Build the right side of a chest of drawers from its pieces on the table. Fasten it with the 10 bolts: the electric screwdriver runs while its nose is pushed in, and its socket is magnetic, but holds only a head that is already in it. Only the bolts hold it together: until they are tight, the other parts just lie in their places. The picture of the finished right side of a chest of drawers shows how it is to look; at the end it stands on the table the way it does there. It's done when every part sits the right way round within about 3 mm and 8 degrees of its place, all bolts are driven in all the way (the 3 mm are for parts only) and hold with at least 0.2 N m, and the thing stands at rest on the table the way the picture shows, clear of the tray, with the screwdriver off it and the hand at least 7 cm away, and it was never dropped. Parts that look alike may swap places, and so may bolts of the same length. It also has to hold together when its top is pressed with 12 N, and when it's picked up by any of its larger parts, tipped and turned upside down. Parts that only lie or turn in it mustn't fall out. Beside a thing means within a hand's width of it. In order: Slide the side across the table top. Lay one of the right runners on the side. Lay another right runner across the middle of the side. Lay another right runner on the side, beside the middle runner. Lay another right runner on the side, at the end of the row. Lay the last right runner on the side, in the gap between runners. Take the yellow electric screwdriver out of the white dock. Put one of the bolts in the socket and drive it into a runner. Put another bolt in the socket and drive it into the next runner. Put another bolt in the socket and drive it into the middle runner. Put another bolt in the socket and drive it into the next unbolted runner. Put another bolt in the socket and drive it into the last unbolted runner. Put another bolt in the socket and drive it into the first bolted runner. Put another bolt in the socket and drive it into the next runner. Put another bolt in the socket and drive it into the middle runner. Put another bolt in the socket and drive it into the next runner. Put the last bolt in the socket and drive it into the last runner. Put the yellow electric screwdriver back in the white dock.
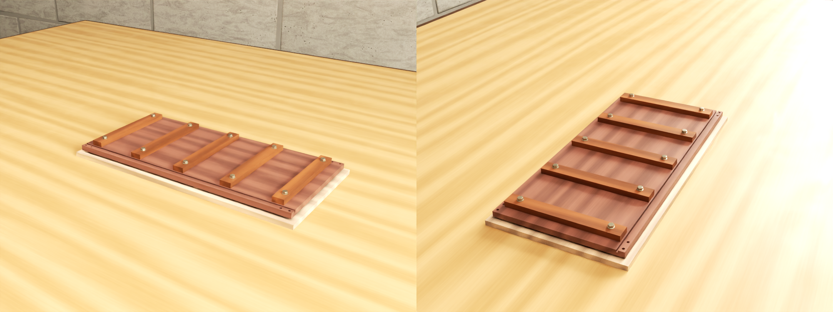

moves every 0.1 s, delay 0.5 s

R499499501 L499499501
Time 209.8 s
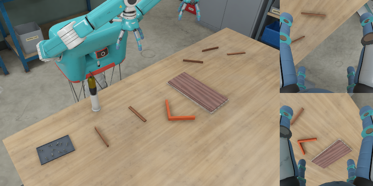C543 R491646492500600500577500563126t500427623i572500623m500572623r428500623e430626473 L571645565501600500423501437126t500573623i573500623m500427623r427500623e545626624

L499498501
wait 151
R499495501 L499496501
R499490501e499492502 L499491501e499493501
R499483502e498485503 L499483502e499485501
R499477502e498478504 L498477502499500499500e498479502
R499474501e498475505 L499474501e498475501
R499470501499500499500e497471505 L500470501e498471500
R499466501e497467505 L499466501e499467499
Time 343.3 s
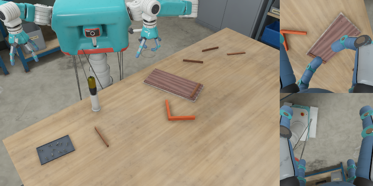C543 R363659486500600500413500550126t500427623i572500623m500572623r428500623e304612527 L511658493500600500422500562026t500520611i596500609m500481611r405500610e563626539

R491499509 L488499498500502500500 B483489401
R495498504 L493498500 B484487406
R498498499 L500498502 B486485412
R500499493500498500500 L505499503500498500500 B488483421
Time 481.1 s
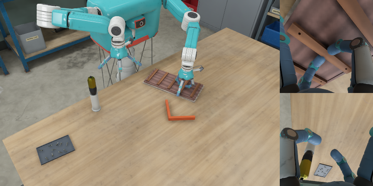C543 R478670473501600500512500401026t500480611i596500609m500520612r404500608e407609482 L565721498501600499586499449011t500512611i588500616m500488611r412500615e576658569

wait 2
L500498501
L500499501
hold
L499500500
L499501500
hold
L500500501
Lm500504498
hold
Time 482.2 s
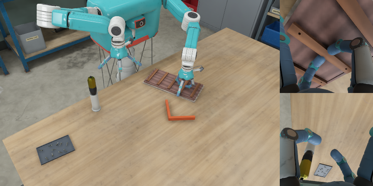C543 R478670473501600500512500401026t500480611i596500609m500520612r404500608e407609482 L565721498501600499586499449011t500512611i588500616m500488611r412500615e576658569

hold
hold
hold
hold
hold
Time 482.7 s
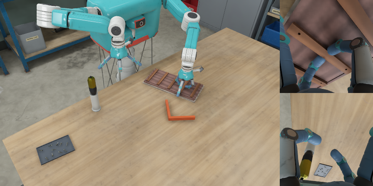C543 R478670473501600500512500401026t500480611i596500609m500520612r404500608e407609482 L565722498501600499586499449010t500512611i588500616m500488610r412500615e576658569

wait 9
Lm500503499
Lt500499499m500502499
Lt500501500m500499500
Lt500502500m500498500
Lt500503500m500497500
Lt500504500m500496500
Lt500507501i503500497m500493501r497500497
Lt500507501i505500496m500493501r495500496
Lt500507502i504500497m500493502r493500495
Li504500497m500494502r494500495
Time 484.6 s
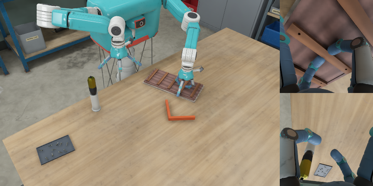C543 R478670473501600500512500401026t500480611i596500609m500520612r404500608e407609482 L565722498501600499586499449012t500513610i588500616m500487610r412500615e576658569

Li503500497m500495502
Li505500495
Lt500497500i504500496m500502500r499500499
Lt500496499i502500499m500505499r501500501
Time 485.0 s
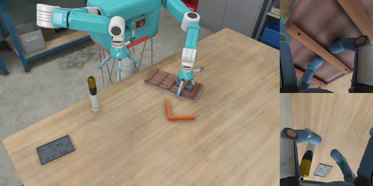C543 R478670473501600500512500401026t500480611i596500609m500520612r404500608e407609482 L565722498501600499586499449023t500518610i588500615m500482610r410500614e576658569

Li499500501m500505498r503500503
Li498500502r504500503
Lt500498499i497500502m500502499r504500503
Lt500499500m500501500r503500502
Lt500503502i506500495m500497502r493500494
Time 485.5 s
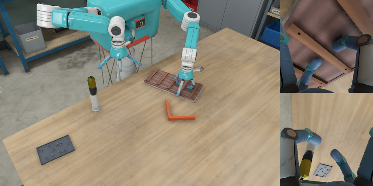C543 R478670473501600500512500401026t500480611i596500609m500520612r404500608e407609482 L565722498501600499586499449029t500521611i591500613m500479610r406500611e576658569

Lt500504503i508500494
Lt500505503m500497502
Lm500497502
Lt500504502m500497502r499500499
hold
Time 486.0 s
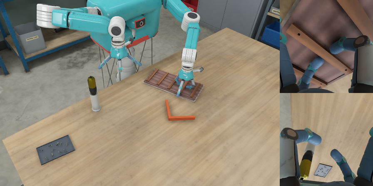C543 R478670473501600500512500401026t500480611i596500609m500520612r404500608e407609482 L565722498501600499586499449020t500517609i589500615m500484609r411500615e576658569

Lt500503502m500497502
hold
Lt500502502
Lm500497502
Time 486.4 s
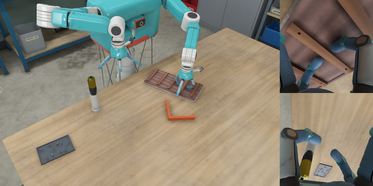C543 R478670473501600500512500401026t500480611i596500609m500520612r404500608e407609482 L565722498501600499586499449025t500520611i595500610m500481610r404500608e576658569

hold
hold
hold
Lm500497502
hold
Lt500501502
hold
hold
hold
hold
Lt500501501
hold
hold
hold
hold
hold
Lm500498502
hold
Lt500501500
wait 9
Lt500499500
hold
hold
hold
hold
hold
hold
Lm500497502
L500498501
R501498501 L500495501
R501496501 L499486501
R501495502 L499476501500500500500m500499500
R501494503 L500466501m500502499
R502493503 L502459503
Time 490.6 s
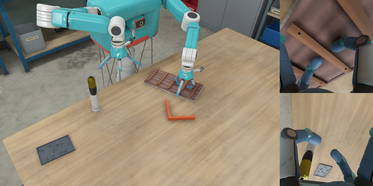C543 R478670473501600500512500401026t500480611i596500609m500520612r404500608e407609482 L565722498500600499586499449026t500519611i595500610m500480611r404500608e576658569

R503493502 L504455508m500502499
R503494502 L507455513m500501499
R502494503 L509457520
R501493503 L509458525
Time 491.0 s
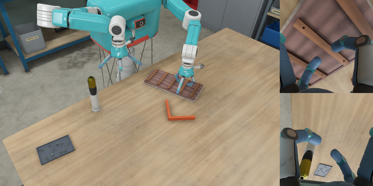C543 R479669473501600501512500401026t500480611i596500609m500520612r404500608e407608482 L565715498500600499586499449028t500519611i595500610m500478613r404500608e577655569

R501493503 L511458528
R501493502 L511459529
R501494502 L512461529
R502494503 L513461528
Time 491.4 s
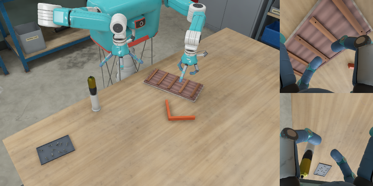C543 R480668474501600500512500401026t500480611i596500609m500520612r404500608e408608482 L567699501501600499586499449026t500519611i595500610m500480612r404500608e583646572

R502494503 L514464531e518478526
R502493503 L515469535e519475531
R502493503 L516477539
R502493503 L516485542
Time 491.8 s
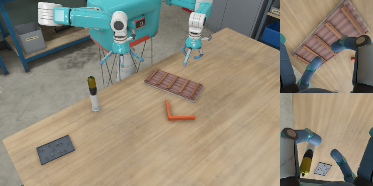C543 R481665475501600501512500401026t500480611i596500609m500520612r404500608e409607483 L572680514501600499586499449026t500519611i595500610m500480611r404500608e593637581

R502494502 L516490544
R502493502 L516490545
R501493503 L518491546
R502494503499500500500 L520493547
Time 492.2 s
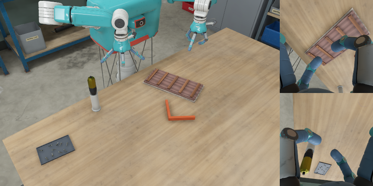C543 R482663476501600500512500401026t500480611i596500609m500520612r404500608e410606483 L578666527501600499586499449026t500519611i595500610m500480611r404500608e602628593

R503494502 L521492546
R502494502 L520491544
R501494502 L518492540
R501495502 L516493536
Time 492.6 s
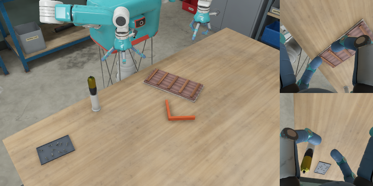C543 R483661476500600501512501401026t500480611i596500609m500520612r404500608e411605483 L586662546501600499586499449026t500519611i595500610m500480611r404500608e610626610

R501495502 L511495526
L506496516
L502497507
L501498503
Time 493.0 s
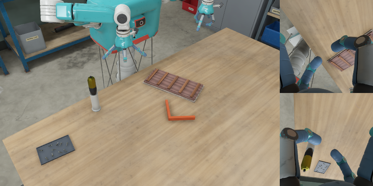C543 R484659477500600500512500401026t500480611i596500609m500520612r404500608e412604483 L595659565501600499586499449026t500519611i595500610m500480611r404500608e615625630

hold
hold
R499498501 L499498500
hold
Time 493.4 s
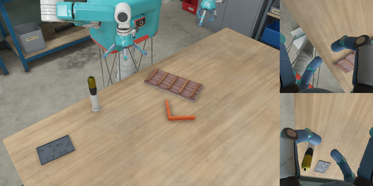C543 R485658478500600500512500401026t500480611i596500609m500520612r404500608e412603483 L599658575501600499586499449026t500519611i595500610m500480611r404500608e615624643

hold
hold
hold
hold
hold
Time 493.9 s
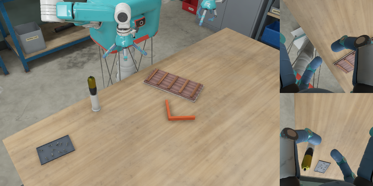C543 R485658478500600500512500401026t500480611i596500609m500520612r404500608e412603483 L599658575501600499586499449026t500519611i595500610m500480611r404500608e615624643

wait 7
B500500501
R502498501 L500498503 B498500506
R506498501500498500500 L501498508500498500500 B494500517
R513498503500497500500 L502498516500496500500 B490500529
R518498505500496500500 L502498522500495500500 B486501540
R522498506500495500500 L503499523500495500500 B483502550
R523499506500495500500 L503499523500495500500 B480502562
R523499508500495500500 L503498525500495500500 B477503573
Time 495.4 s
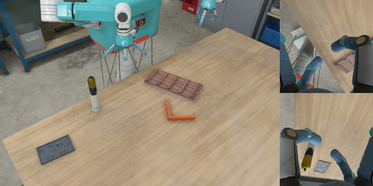C543 R485658478500600500512500401026t500480611i596500609m500520612r404500608e413603483 L599658576501600500586499449026t500519611i595500610m500480611r404500608e614624644

R522498510500495499500 L501498526500495500500 B475504583
R521498511500495499500e522496506 L499498525500496500500 B473505595
R522499512500495500500 L499499525500495500500 B472506604
R518498513499495500500 L498499523500495500500 B472508608
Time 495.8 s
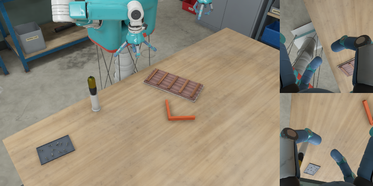C543 R497658483500600500525500403026t500480611i596500609m500520612r404500608e427602480 L598658595501600500592499461026t500519611i595500610m500480611r404500608e603623668

R512498511 L497498516 B473510607
R506499507500498500500 L498498509500499500500 B475512605
R501499503 L500498503 B477513602
R498499500500501500500 L503499500500501500500 B479515599
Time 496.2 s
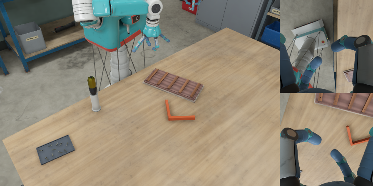C543 R517658498501600501546500411026t500480611i596500609m500520612r404500608e450601481 L589658630501600500599499484026t500519611i595500610m500480611r404500608e575622704

R496499498500502499500 L504499497e503498497 B482516592
R493498494500503499500 L506498493500502500500 B485518582
R491499490500503500500 L509498489500504500500 B487520572
R490499488500504500500 L511499487501504500500 B490521563
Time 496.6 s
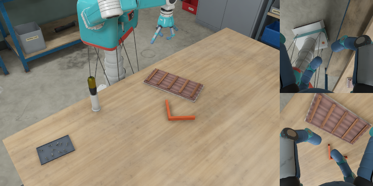C543 R535658522500600500569500428026t500480611i596500609m500520612r404500608e474600489 L567658669501600500599499511026t500519611i595500610m500480611r404500608e532621735

R488499487500505500500 L511499486501504500500 B494522551
R487499485500505501500 L514499484500505500500
R485499480500506501500 L519499479500507500500 B495524514
R482499476500507500500 L521498475500508500500 B486525501
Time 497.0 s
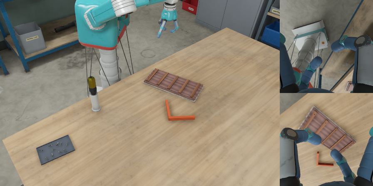C543 R541658540501600500581499441026t500480611i596500609m500520612r404500608e486601494 L548658690501600500596499529026t500519611i595500610m500480611r404500608e503620748

R481497480501506499500e479500486 L511496478500506499500 B474523513
R491496496500502499500 L498497497500501499500 B464521523
R501497506500499500500 L493499507500498500500 B455520524
R504499505500498501500 L494499505500498500500 B447519524
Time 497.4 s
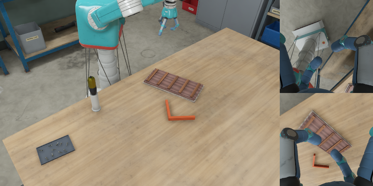C543 R542658547500600500584500446026t500480611i596500609m500520612r404500608e492601494 L539658697501600500594499535026t500519611i595500610m500480611r404500608e493622750

R501499500 B441518524
L496498500 B436516525
R499498499 B433515525
L498499498 B432514525
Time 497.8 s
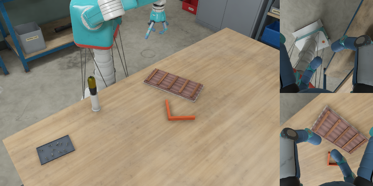C543 R526658537501600501577500437026t500480611i596500609m500520612r404500609e470601489 L541658687501600500597499523026t500519611i595500610m500480611r404500608e497623744

R500499498 B432513526
R500498498 L499498498 B436511526
R500498497 L499498498 B442510526
R501499497500499500500 L500499497 B448510526
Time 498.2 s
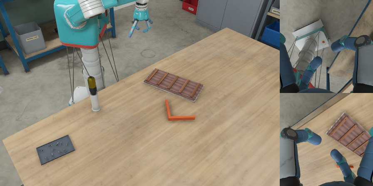C543 R501658541500600500579500438026t500480611i596500609m500520612r404500609e447601493 L512658692501600500597499525026t500519611i595500610m500480611r404500608e471623748

R501499497 L500499497 B456509526
L500498498 B466508526
R501499498 L501499498 B478508526
R502500498 L502499498 B489508526
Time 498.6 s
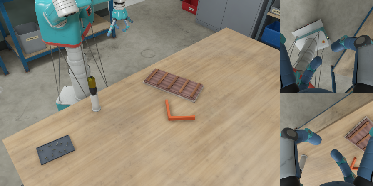C543 R476658544500600500579500438026t500480611i596500609m500520612r404500609e420602496 L487658694501600500597499525026t500519611i595500610m500480611r404500608e444623751

R500500497500501500500 L503500497 B497508518
R494499492500502500500 L506499491500501500500 B503509503
R487498484500504500500 L511498482500504500500 B507509485
R482498479500506500500 L514498477500507500500 B510509469
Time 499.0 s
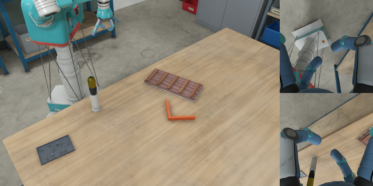C543 R455658545500600500579500439026t500480611i596500609m500520612r404500609e401602497 L465658695501600500597499525026t500519611i595500610m500480611r404500608e426623753

R479498478500507500500 L516498475500507500500 B512509454
R478499479500507500500 L514499474500507500500 B515507444
R481499482500506500500 L511499476500506500500 B519506437
R485499485500505500500 L509499480500505500500 B522504428
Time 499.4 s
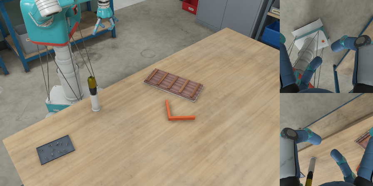C543 R456658548500600500581500441026t500480611i596500609m500520612r404500609e403603497 L462658698501600500596499529026t500519611i595500610m500480611r404500608e421623754

R486499486500505500500 L507499481500504500500 B524502418
R484498487500504500500 L504498480500504499500 B526500414
R486498490500503501500 L501498483500503499500 B529497415
R492498493 L500499489 B531494414
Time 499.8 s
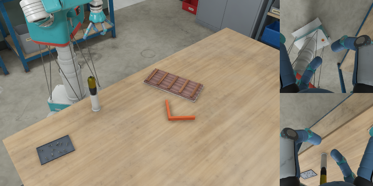C543 R446658533501600501570500429026t500480611i596500609m500520612r404500609e389605489 L478658680500600500599500513026t500519611i595500610m500480611r404500608e445624741

R495499494500501500500 L499499492500501500500 B533492413
R496499495 L497498495 B534490418
R501499497499499500500 L496498501500499500500 B536486429
R509499497499497500500 L497499508500497500500 B536484440
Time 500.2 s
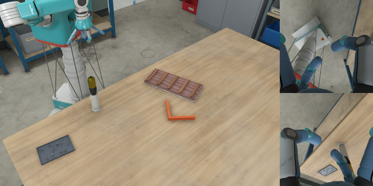C543 R431658514501600500550500414026t500480611i596500609m500520612r404500609e365609484 L497658649501600500599499488026t500519611i595500610m500480611r404500608e479625716

R512498497500496500500 L499500510499496500500 B535482438
R504498497 L497499504 B534480437
R499499496 L496497500500499500500 B532478440
R498499496 L496498499 B530476441
